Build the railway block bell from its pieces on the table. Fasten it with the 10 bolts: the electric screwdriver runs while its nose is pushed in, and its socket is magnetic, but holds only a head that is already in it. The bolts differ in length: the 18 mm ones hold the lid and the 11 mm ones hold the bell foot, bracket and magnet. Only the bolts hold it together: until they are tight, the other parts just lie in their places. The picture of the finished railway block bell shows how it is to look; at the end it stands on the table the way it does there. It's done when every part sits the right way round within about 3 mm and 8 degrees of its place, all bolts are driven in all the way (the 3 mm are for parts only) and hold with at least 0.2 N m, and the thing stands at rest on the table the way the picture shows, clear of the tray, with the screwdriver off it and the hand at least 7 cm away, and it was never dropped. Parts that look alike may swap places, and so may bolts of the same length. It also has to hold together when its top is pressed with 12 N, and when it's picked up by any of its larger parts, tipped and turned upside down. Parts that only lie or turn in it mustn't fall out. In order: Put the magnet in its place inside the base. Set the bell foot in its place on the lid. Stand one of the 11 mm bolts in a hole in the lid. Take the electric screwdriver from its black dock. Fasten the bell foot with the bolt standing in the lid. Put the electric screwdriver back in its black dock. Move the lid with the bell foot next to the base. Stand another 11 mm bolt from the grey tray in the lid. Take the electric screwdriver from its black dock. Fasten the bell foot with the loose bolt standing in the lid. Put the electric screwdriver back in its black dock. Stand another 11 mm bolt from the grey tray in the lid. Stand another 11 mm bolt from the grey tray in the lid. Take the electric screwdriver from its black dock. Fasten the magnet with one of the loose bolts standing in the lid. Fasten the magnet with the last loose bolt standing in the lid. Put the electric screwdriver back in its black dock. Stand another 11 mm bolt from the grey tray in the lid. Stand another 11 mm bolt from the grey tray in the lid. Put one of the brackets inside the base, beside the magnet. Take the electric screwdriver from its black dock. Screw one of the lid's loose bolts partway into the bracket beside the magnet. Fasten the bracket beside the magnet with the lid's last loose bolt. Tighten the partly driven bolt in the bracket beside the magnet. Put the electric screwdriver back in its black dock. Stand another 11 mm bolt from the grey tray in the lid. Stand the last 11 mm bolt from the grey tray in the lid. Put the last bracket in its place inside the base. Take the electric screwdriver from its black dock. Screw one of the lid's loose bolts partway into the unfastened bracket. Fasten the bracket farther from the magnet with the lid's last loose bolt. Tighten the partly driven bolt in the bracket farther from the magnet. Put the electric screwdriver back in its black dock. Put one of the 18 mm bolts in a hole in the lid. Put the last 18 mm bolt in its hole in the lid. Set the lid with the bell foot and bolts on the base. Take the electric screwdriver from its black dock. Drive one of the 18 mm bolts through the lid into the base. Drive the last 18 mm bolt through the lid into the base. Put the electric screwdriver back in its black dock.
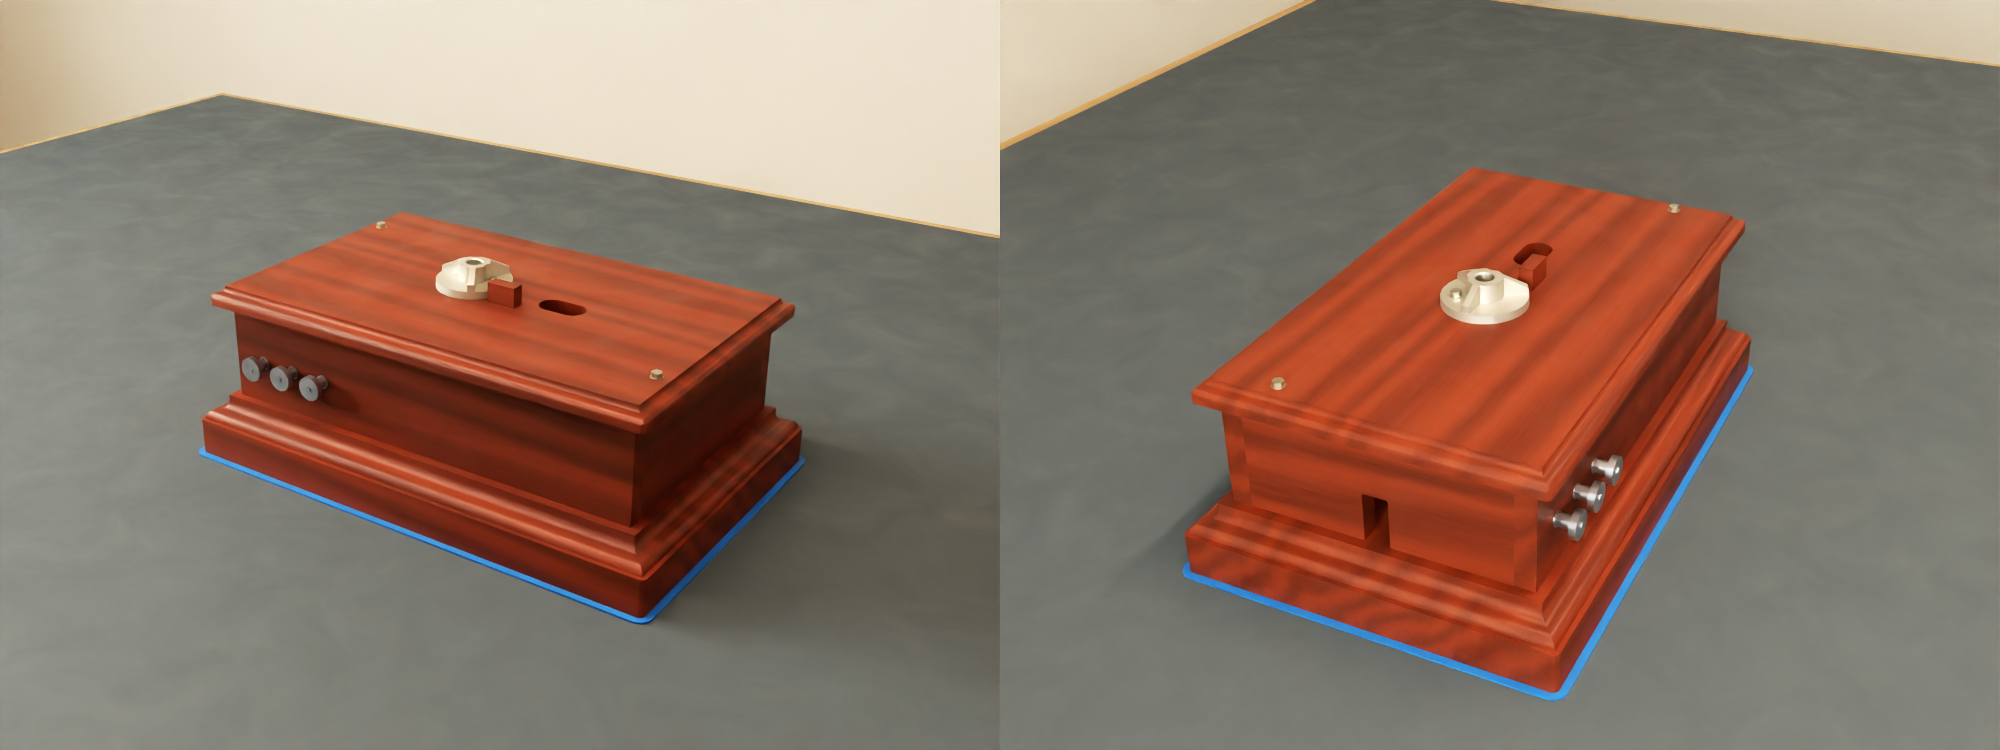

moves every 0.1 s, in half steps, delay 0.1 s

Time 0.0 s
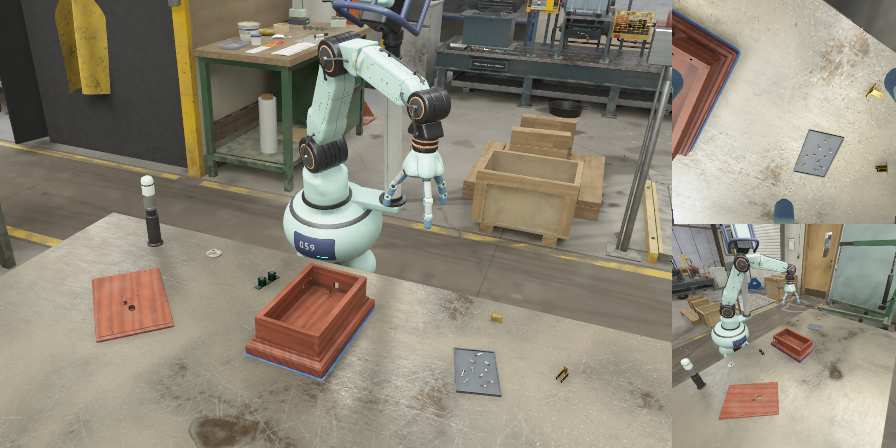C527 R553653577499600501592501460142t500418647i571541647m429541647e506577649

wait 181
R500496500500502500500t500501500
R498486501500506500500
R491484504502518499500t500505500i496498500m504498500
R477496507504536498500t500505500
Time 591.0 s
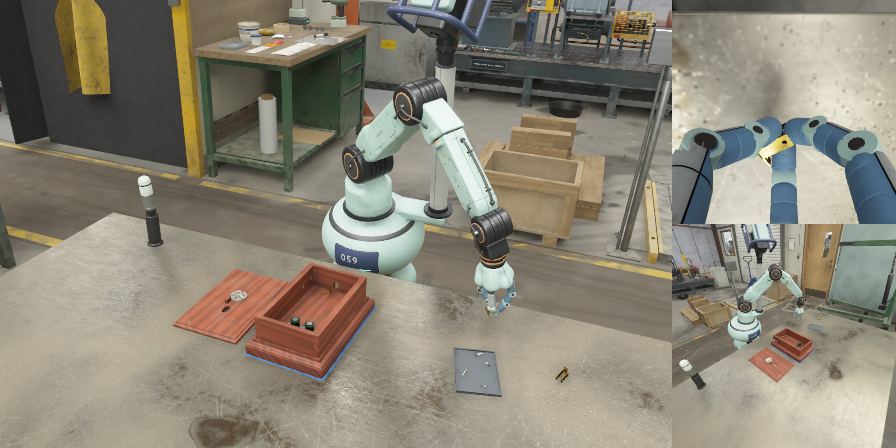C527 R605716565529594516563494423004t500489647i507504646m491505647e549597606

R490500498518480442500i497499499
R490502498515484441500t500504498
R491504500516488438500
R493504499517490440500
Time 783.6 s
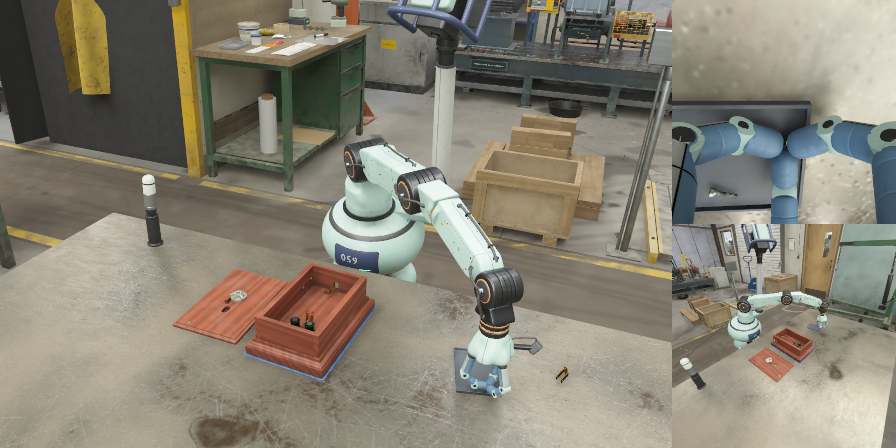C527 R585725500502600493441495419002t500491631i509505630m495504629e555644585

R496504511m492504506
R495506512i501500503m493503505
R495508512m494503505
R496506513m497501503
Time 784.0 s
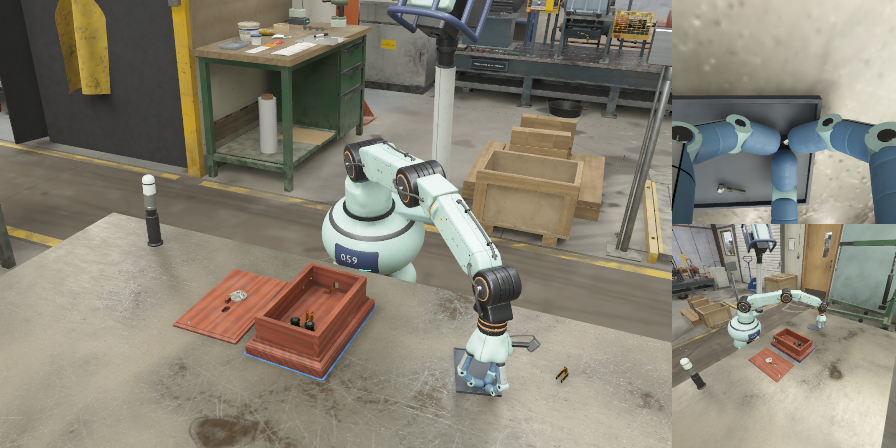C527 R585725502502600492441495419008t500488632i511506633m489507632e554638586

R496508513
R496508513
R496508513i500501500m497500502
R496508511
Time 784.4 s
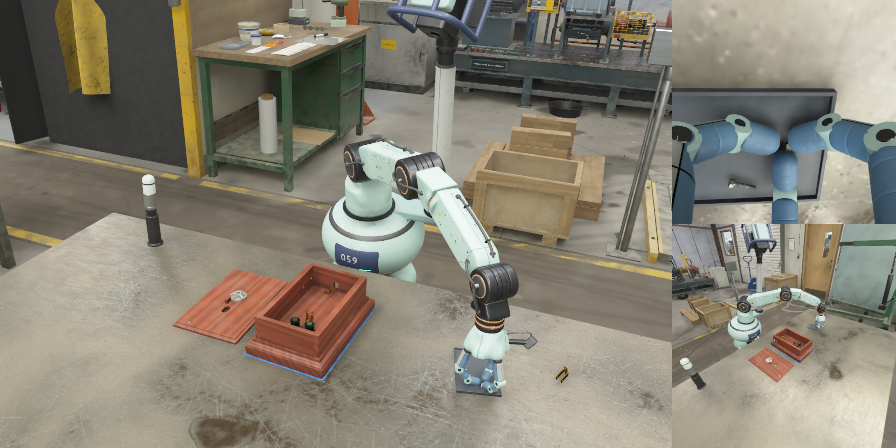C527 R584724505502600492441495419008t500488632i511506634m490507633e553634587

R499508507
Rt500500501
Ri501500500
Rm496499502
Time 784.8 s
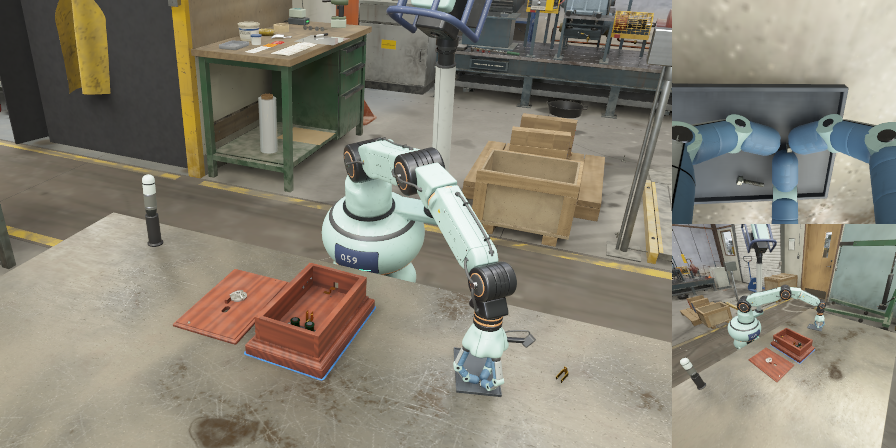C527 R584725506502600493441495419008t500488632i510507633m490507632e553633587

R499508503500500500500t500499501
Ri500500499
hold
Rm497500503
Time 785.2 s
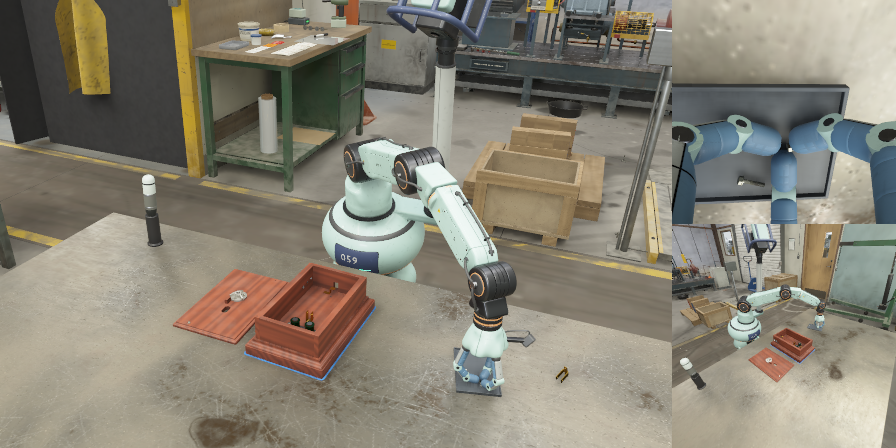C527 R584725506502600492441495419008t500489632i511506633m489506632e553632587

Rt500495502i502501500m494502503
R498506501t500494502m493502503
R498502501t500493502
R497496504
R495488503m495502502
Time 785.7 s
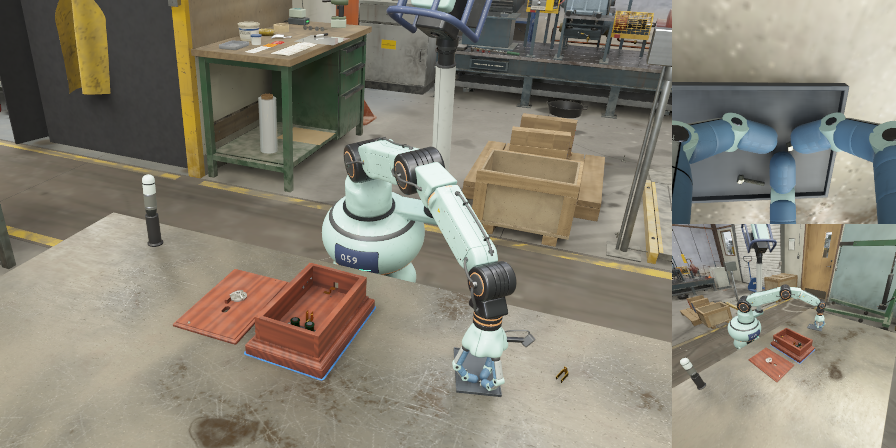C527 R583724506502600493441495419015t500484633i512507633m486507633e552632587

R494478501t500500499m497502501
R493474499t500502499m502500499
R494476501t500503499m504499498
R496480500m504499498
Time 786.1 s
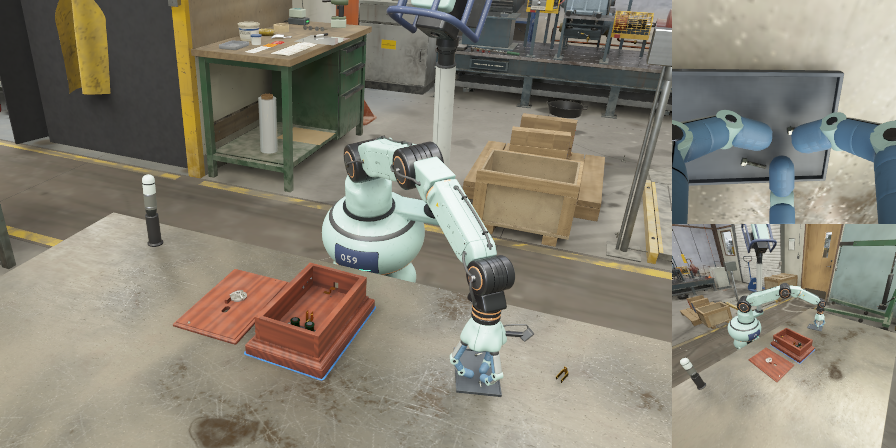C527 R582720506502600493441495419018t500483633i513507633m483508634e551628588

R497486499
R497494499
hold
Rm501500500
